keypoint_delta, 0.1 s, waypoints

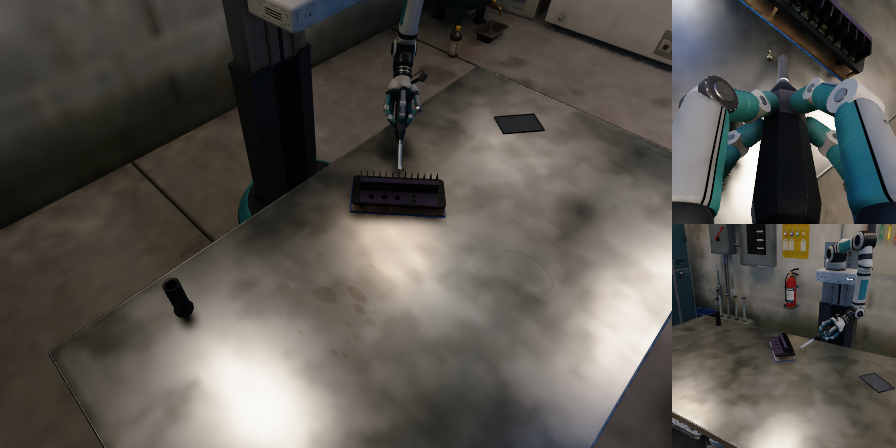R 198 877 1170, -7 53 -85, -94 26 23, 26, tips 0 -20 144, 21 -7 145, 12 17 145, -13 17 145, -21 -7 145. Base. Camera 973, -1 76 65, 100 1 0

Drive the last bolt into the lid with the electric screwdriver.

R503506500485504502513496496t500525482i461510468m474471471r529472468l539507469 B500500500
